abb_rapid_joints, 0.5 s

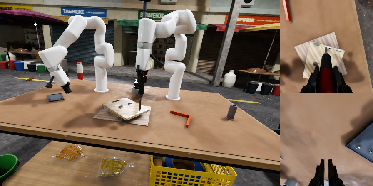R joints -21 0 -8 141 11 58 -21, 355 -458 84, -20 30 -93, -29 -93 -23, 8. L joints 40 4 -10 110 0 66 98, 489 82 245, 2 0 -100, 93 -37 2, 30. Camera 1171 142 391, -94 -9 -32, -12 99 7
T_ROB_R: MoveAbsJ [-20.9,0.3,-8.1,141.4,10.9,57.5,-21.2], vmax, fine, tool0;
T_ROB_R: g_MoveTo 8.0;
T_ROB_L: MoveAbsJ [40.2,3.8,-10.1,109.8,0.0,65.9,98.4], vmax, fine, tool0;
T_ROB_L: g_MoveTo 29.7;

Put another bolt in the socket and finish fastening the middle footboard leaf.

T_ROB_R: MoveAbsJ [-23.3,3.5,-11.5,142.2,8.1,50.5,6.0], vmax, fine, tool0;
T_ROB_R: g_MoveTo 9.0;
T_ROB_L: MoveAbsJ [40.2,3.8,-10.1,109.6,0.0,66.1,98.4], vmax, fine, tool0;
T_ROB_L: g_MoveTo 15.4;
